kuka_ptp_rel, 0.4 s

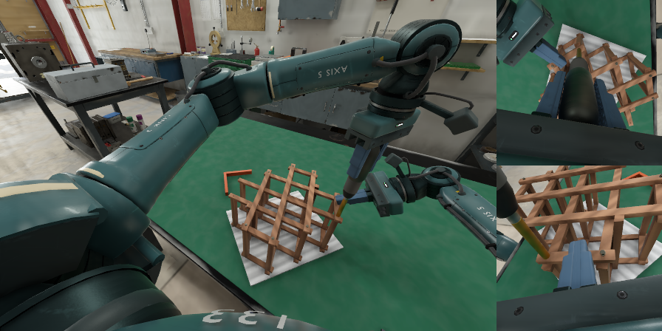R joints 67 15 -67 51 -54 82 -88, 522 22 186, -36 82 -45, 91 40 0, 0. L joints 100 13 -79 80 -82 105 -51, 473 16 334, 1 -1 -100, -86 50 -1, 35. Torso joints 388. Base. Head 34 38. Camera 100 48 569, 66 44 -61, 55 -83 0

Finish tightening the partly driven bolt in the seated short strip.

R: PTP_REL {A1 -0.16, A2 -0.01, A3 -0.03, A4 -0.06, A5 -0.04, A6 -0.07, A7 -0.20}
L: PTP_REL {A1 1.77, A2 -0.14, A3 -1.27, A4 -0.68, A5 1.69, A6 -0.53, A7 -0.32}
L: GRIP(0.4)
SET_torso({t1 2.0})
